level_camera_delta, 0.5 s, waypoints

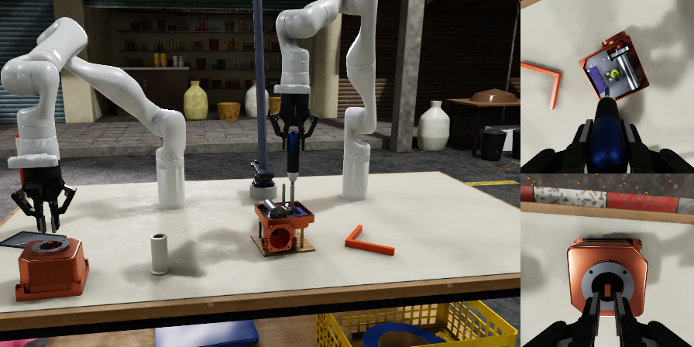R -466 360 946, 0 100 0, -97 0 -22, 16. L 91 236 1221, 0 100 0, -98 0 19, 32. Camera 513, 0 25 97, 100 0 0

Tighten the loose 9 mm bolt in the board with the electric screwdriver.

R500500500 L500507500500500500490
